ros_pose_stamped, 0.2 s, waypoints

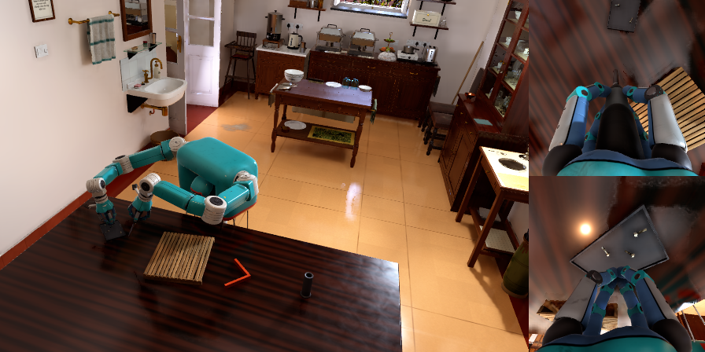R 530 -209 809, -12 23 -96, -99 8 14, 0, tips 0 -6 124, 7 0 124, 0 5 124, -6 0 124. L 524 54 984, 16 -34 -93, -76 -64 11, 22, tips 0 20 122, 19 0 122, 0 -16 122, -16 0 122. Base. Camera 1261 1415 2069, -66 -57 -49, -69 72 8
right_pose: {position: {x: 0.5298, y: -0.2091, z: 0.8094}, orientation: {x: -0.666, y: 0.734, z: 0.128, w: 0.033}}
right_gripper: {position: 0.0000}
right_thumb: {thumb_x: 0.0000, thumb_y: -0.0058, thumb_z: 0.1242}
right_index: {index_x: 0.0066, index_y: 0.0000, index_z: 0.1242}
right_middle: {middle_x: 0.0000, middle_y: 0.0050, middle_z: 0.1237}
right_ring: {ring_x: -0.0057, ring_y: 0.0000, ring_z: 0.1236}
left_pose: {position: {x: 0.5236, y: 0.0541, z: 0.9842}, orientation: {x: 0.895, y: -0.404, z: 0.142, w: 0.123}}
left_gripper: {position: 0.0221}
left_thumb: {thumb_x: 0.0000, thumb_y: 0.0197, thumb_z: 0.1225}
left_index: {index_x: 0.0189, index_y: 0.0000, index_z: 0.1224}
left_middle: {middle_x: 0.0000, middle_y: -0.0158, middle_z: 0.1216}
left_ring: {ring_x: -0.0156, ring_y: 0.0000, ring_z: 0.1218}
base: {forward: 0.0000, left: 0.0000, turn_left: 0.000}

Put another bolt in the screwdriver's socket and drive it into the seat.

right_pose: {position: {x: 0.5372, y: -0.2207, z: 0.8247}, orientation: {x: -0.594, y: 0.765, z: 0.243, w: 0.043}}
right_gripper: {position: 0.0003}
right_thumb: {thumb_x: 0.0000, thumb_y: 0.0084, thumb_z: 0.1157}
right_index: {index_x: -0.0133, index_y: 0.0000, index_z: 0.1118}
right_middle: {middle_x: 0.0000, middle_y: -0.0136, middle_z: 0.1115}
right_ring: {ring_x: 0.0128, ring_y: 0.0000, ring_z: 0.1117}
left_pose: {position: {x: 0.4849, y: -0.0334, z: 0.9736}, orientation: {x: 0.882, y: -0.360, z: 0.226, w: 0.202}}
left_gripper: {position: 0.0081}
left_thumb: {thumb_x: -0.0010, thumb_y: -0.0033, thumb_z: 0.1094}
left_index: {index_x: -0.0140, index_y: 0.0000, index_z: 0.0984}
left_middle: {middle_x: -0.0050, middle_y: 0.0122, middle_z: 0.1026}
left_ring: {ring_x: 0.0143, ring_y: -0.0010, ring_z: 0.1009}
base: {forward: -0.0001, left: 0.0000, turn_left: 0.000}
